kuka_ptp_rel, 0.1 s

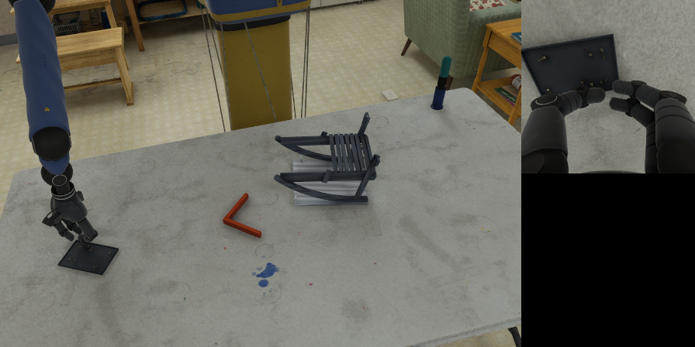R joints 86 56 -126 67 -55 6 -123, 753 -733 34, -2 -12 -99, -65 -75 10, 8, tips 0 -16 159, 15 15 160, -15 13 160. Torso joints 846. Base. Camera 1747 -315 1038, -74 11 -66, 21 98 -7

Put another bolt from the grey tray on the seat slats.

PTP_REL {A1 -0.11, A2 -0.33, A3 -0.01, A4 -0.90, A5 -0.02, A6 0.48, A7 -0.39}
GRIP(30.1)
SET_thumb({thumb_x 0.0, thumb_y -1.1, thumb_z 0.0})
SET_index({index_x 0.0, index_y 2.6, index_z 0.3})
SET_middle({middle_x 0.0, middle_y 1.1, middle_z 0.3})
